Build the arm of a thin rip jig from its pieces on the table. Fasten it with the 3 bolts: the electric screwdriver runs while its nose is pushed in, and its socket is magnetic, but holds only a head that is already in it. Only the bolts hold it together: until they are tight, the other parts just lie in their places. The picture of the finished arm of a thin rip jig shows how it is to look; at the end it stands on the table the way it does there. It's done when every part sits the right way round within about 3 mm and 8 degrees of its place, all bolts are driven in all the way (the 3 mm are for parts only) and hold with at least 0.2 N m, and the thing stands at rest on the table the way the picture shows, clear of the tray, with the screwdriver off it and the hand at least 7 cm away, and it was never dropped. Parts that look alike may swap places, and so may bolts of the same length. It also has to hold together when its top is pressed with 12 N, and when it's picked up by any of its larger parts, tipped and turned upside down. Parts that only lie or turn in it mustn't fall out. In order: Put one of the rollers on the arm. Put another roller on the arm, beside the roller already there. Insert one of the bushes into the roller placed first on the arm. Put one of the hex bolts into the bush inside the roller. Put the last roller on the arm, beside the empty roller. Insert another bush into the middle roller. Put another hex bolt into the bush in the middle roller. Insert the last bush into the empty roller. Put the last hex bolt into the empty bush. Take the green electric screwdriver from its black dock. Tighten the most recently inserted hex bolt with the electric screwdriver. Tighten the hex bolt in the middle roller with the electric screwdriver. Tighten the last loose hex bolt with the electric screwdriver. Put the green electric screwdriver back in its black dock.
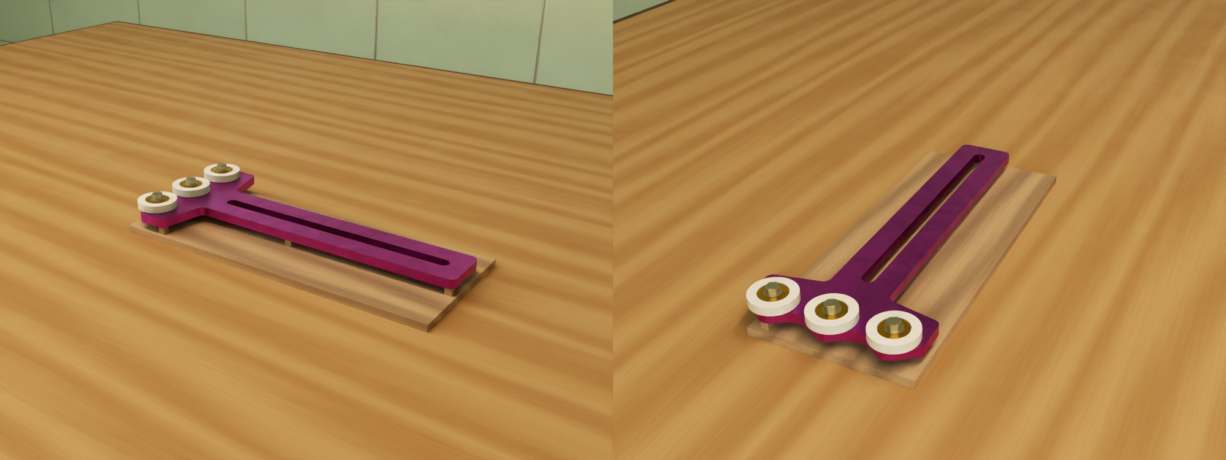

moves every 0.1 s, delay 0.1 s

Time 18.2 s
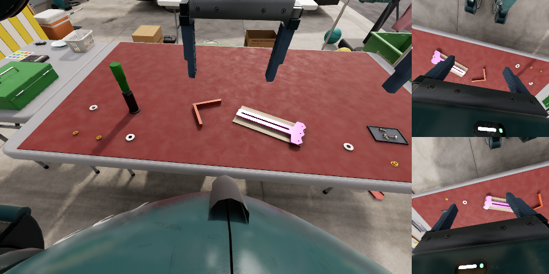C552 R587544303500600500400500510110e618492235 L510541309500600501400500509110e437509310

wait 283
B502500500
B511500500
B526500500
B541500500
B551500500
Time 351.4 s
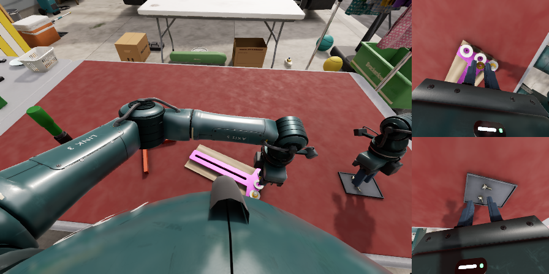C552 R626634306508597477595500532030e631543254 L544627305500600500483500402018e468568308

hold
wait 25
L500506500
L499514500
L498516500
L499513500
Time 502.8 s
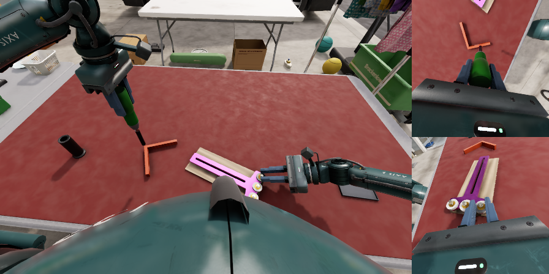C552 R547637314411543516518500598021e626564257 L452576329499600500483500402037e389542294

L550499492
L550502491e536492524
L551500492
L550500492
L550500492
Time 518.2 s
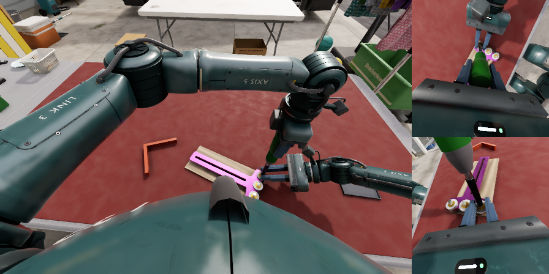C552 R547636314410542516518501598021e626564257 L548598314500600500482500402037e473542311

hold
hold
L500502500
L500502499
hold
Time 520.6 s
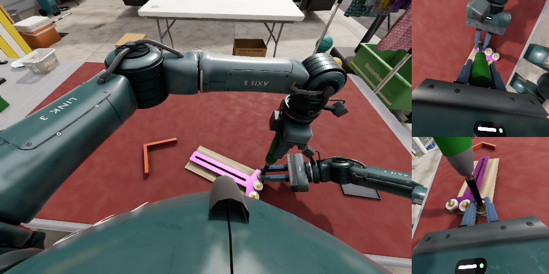C552 R547636314411542516518501598021e626564257 L548599313500600501482501402037e473543311

hold
hold
hold
hold
L500505501
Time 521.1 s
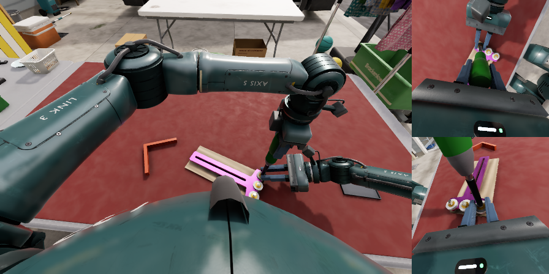C552 R547636314411542516518501598021e626564257 L548599313500600501482501402037e472543311

hold
hold
L500505500
hold
hold
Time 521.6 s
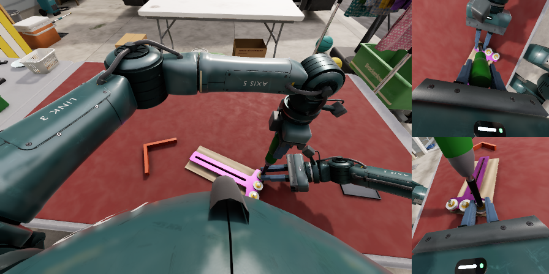C552 R547636314411542516518501598021e626564257 L548600314500600500482500402037e472543311

hold
L500505500
hold
L500505501
hold
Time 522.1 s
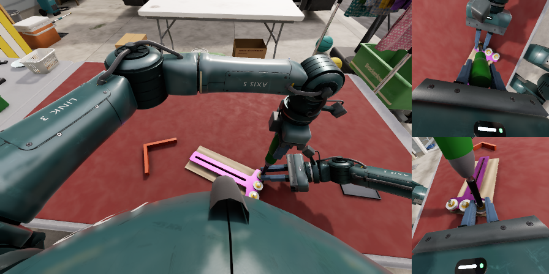C552 R547636314411542516518501598021e626564257 L548600314500600501482501402037e472543311

hold
L500505500
hold
hold
hold
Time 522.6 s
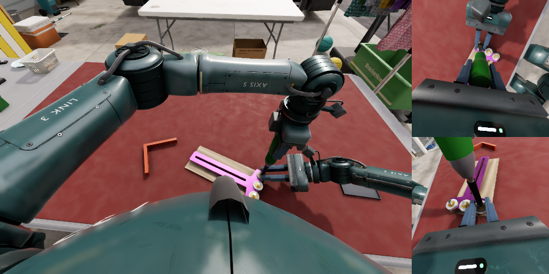C552 R547636314411542516518501598021e626564257 L548600314500600500482500402037e472543311

hold
L500505500
hold
hold
hold
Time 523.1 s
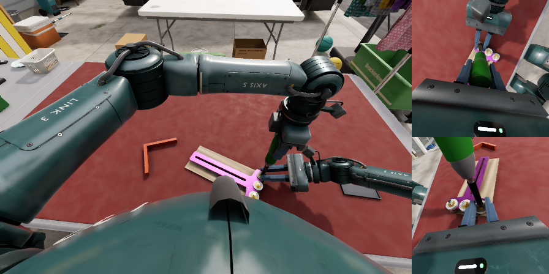C552 R547636314411542516518501598021e626564257 L548600314500600501482501402037e472543311

hold
hold
hold
hold
L500504501
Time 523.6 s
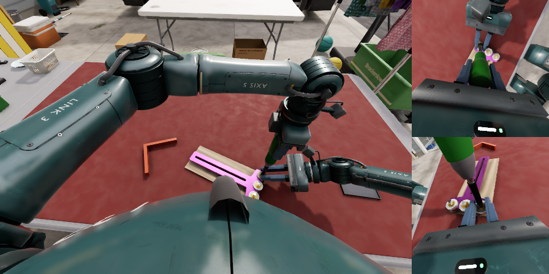C552 R547636314411542516518501598021e626564257 L548600314500600501482501402037e472543311

hold
L500505500
hold
hold
hold
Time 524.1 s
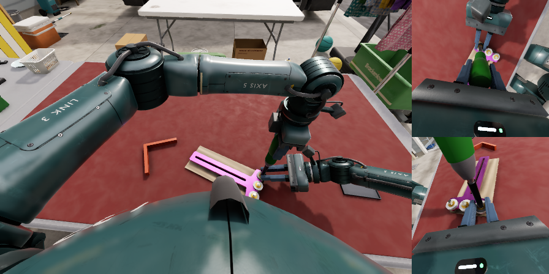C552 R547636314411542516518501598021e626564257 L548601314500600501482500402037e473543311

hold
hold
hold
hold
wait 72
L500498500
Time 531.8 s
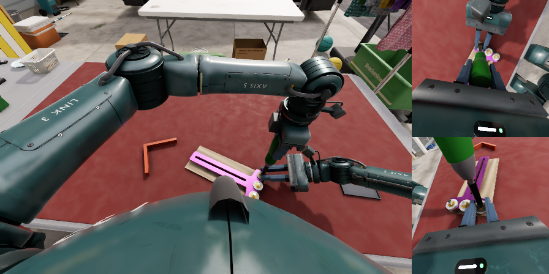C552 R547636314411542516518501598021e626564257 L548601314500600501482501402037e473543311

L500489499
L499477498
R501504499 L497463495
R501498499 L492468490
R500488498500500498504 L488482484
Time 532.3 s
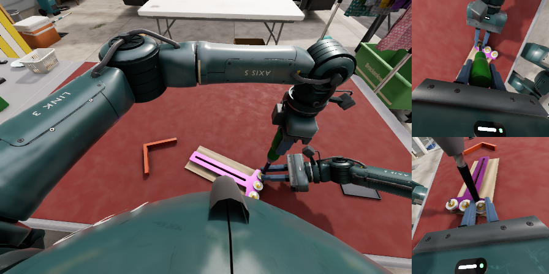C552 R547636314410542516518501598021e626563257 L547591312500600500482500402037e472539312

R499484490500500498500 L488493483
R500490478500500497500 L490498485
R500496475500500497500 L494500491
R500500479499500497500
R499501488
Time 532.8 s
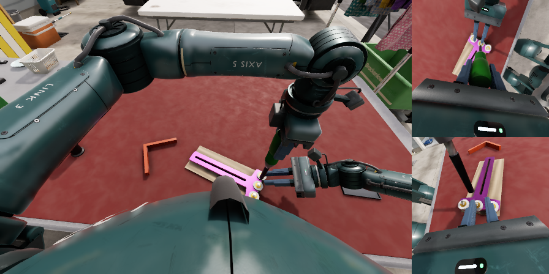C552 R547631306413546516518500598023e630558251 L542587305500600500482500402037e467536313

hold
hold
hold
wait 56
R498501501
R490504503
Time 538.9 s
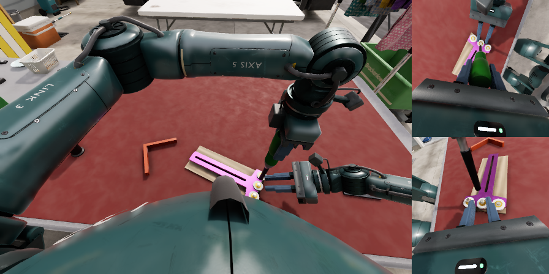C552 R547631303413547516518501598025e630557249 L542587305500600500482500402037e467536313

R486508505
R490512504
R495511502
R499507500
R500504500
